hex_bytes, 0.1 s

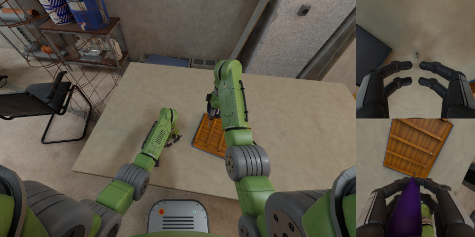R 171 593 424, -2 100 -1, 0 -1 -100, 8, tips 19 -19 145, 18 5 145, -18 6 145, -18 -20 145. L -42 814 380, 2 100 -3, 80 0 59, 12, tips 19 14 130, 18 -14 130, -18 -14 130, -18 14 130. Base. Head 0 56. Camera 1594, 0 83 56, 100 0 0

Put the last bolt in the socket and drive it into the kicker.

800800800800800800FFF8008008008008008008008008008008008008057FF83480380080FE77800800800800800800800800800800800800800800800800800
